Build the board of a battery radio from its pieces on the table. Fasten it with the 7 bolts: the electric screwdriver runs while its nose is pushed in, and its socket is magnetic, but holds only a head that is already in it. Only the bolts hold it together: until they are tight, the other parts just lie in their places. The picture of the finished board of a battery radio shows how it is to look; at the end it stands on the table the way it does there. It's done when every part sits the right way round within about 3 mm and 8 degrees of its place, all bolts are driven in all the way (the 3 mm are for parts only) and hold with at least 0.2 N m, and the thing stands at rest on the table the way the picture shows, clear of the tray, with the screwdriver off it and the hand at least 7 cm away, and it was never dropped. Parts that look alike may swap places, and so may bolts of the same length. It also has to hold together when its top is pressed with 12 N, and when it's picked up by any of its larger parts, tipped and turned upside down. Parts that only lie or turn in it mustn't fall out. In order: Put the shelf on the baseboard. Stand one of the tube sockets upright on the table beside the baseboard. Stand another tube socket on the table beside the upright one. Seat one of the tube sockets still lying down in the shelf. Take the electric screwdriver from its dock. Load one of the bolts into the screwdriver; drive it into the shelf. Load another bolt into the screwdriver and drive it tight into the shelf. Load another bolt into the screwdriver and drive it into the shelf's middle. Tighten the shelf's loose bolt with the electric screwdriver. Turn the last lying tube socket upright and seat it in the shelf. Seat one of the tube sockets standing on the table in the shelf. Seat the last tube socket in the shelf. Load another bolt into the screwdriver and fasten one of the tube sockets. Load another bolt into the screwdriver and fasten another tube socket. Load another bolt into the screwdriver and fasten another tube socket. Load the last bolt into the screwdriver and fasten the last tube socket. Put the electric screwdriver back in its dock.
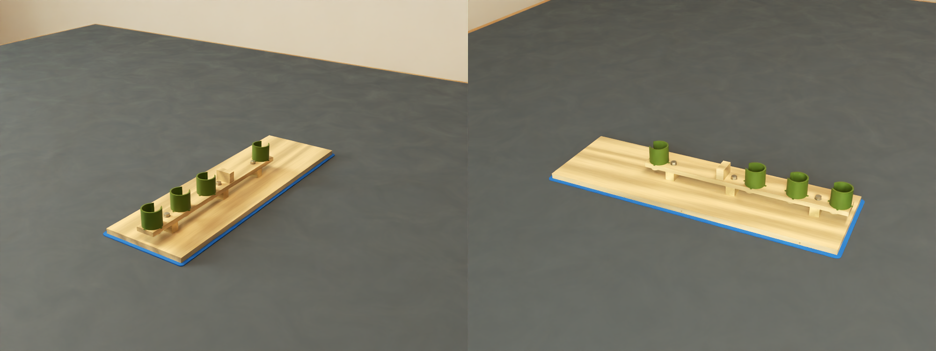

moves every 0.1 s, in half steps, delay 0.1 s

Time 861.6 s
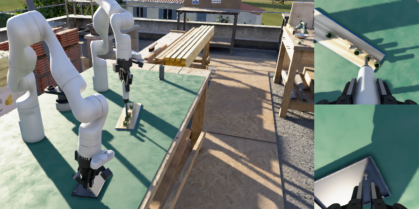C525 R441668441486598511441501419010e402538464 L463626567502600498549497413032e428518632

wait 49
L500500500
L500504500
L500508500
L500510500
L500510500
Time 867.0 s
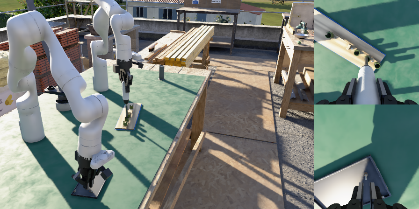C525 R441668441486598511441501419010e402538464 L463627567502600498549497413032e429518632

L500512500
hold
hold
L499510502
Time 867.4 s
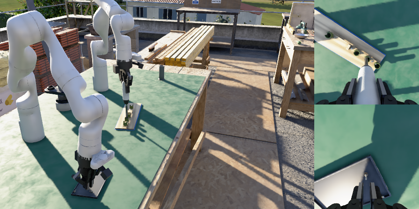C525 R441668441486598511441501419010e402538464 L463628567502600498549497413032e429519632

L499512502500502500500
hold
hold
hold
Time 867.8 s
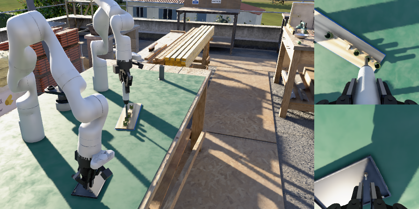C525 R441668441486598511441501419010e402538464 L463628567502600498548497412032e429519632

hold
hold
L500512500
hold
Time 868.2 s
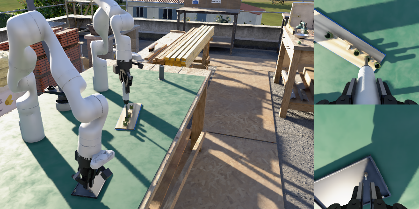C525 R441668441486598511441501419010e402538464 L463628567502600498548497412032e429519632

hold
hold
L499510502500502500500
L499512502
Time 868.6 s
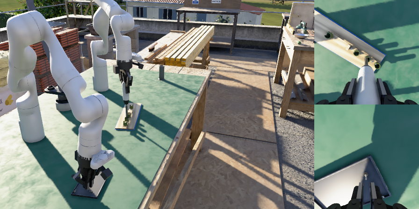C525 R441668441486598511441501419010e402538464 L463628567502600498548497412032e429519632

hold
hold
hold
hold
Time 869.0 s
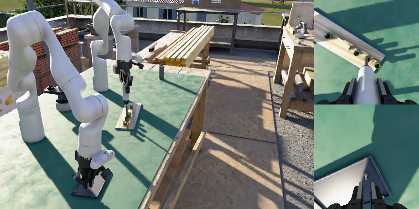C525 R441668441486598511441501419010e402538464 L463628567502600498547497412032e429519632

hold
hold
hold
L497512501500502500500
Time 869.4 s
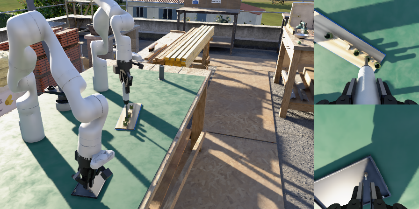C525 R441668441486598511441501419010e402538464 L463628567502600498547497412032e429519632

hold
hold
hold
hold
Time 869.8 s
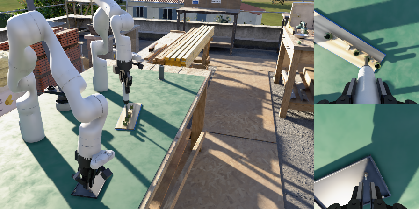C525 R441668441486598511441501419010e402538464 L463628567502600498546497411032e429519632

hold
hold
hold
hold
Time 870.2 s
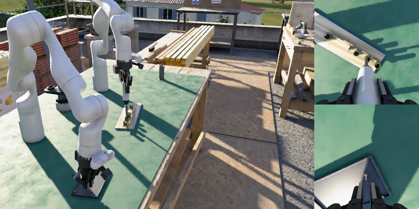C525 R441668441486598511441501419010e402538464 L463628567502600498546497411032e429519632

hold
L499512502499502502500
hold
hold
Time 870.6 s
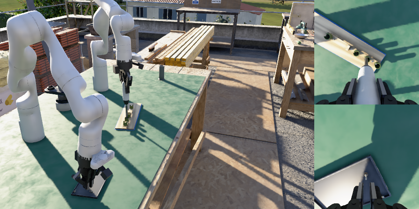C525 R441668441486598511441501419010e402538464 L463628567502600498546497411032e429519632

hold
hold
hold
hold
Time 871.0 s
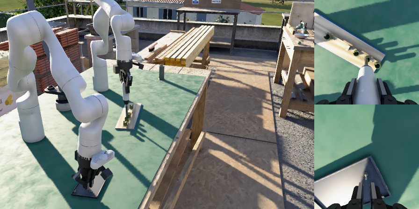C525 R441668441486598511441501419010e402538464 L463628567502600498546497411032e429519632

hold
hold
hold
L497512501500502500500
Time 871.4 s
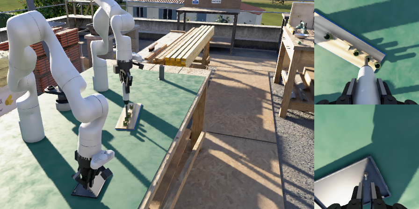C525 R441668441486598511441501419010e402538464 L463628567502600498546497411032e429519632

hold
hold
hold
hold
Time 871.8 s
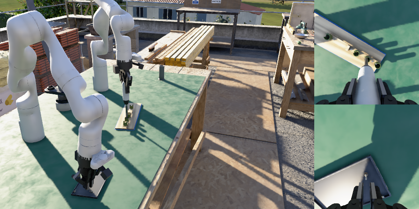C525 R441668441486598511441501419010e402538464 L463628567502600498545497411032e429519632

hold
hold
hold
hold
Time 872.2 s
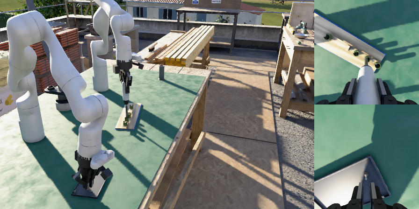C525 R441668441486598511441501419010e402538464 L463628567502600498545497411032e429519632

hold
hold
L500510500499502502500
hold
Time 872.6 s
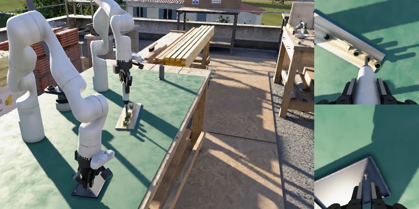C525 R441668441486598511441501419010e402538464 L463628567502600498544497410032e429519632

hold
L497512501
hold
L497512501500500500500
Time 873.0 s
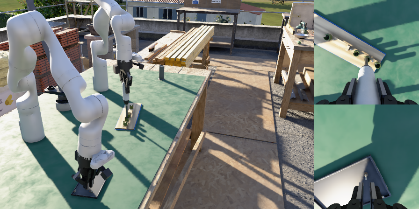C525 R441668441486598511441501419010e402538464 L463628567502600498544497410032e429519632

hold
hold
hold
hold
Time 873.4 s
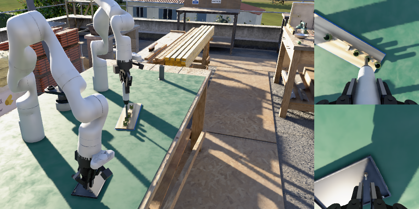C525 R441668441486598511441501419010e402538464 L463628567502600498544497410032e429519632

hold
hold
hold
hold
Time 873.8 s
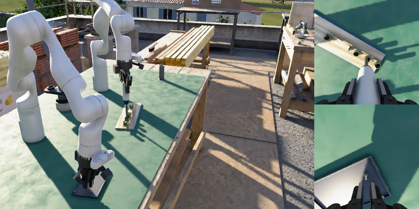C525 R441668441486598511441501419010e402538464 L463628567502600498544497410032e429519632

hold
hold
hold
hold
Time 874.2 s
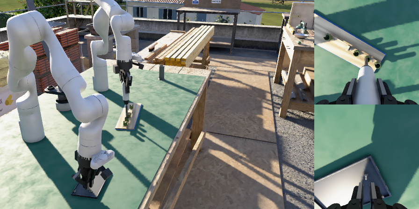C525 R441668441486598511441501419010e402538464 L463628567502600498544497410032e429519632

hold
hold
hold
hold
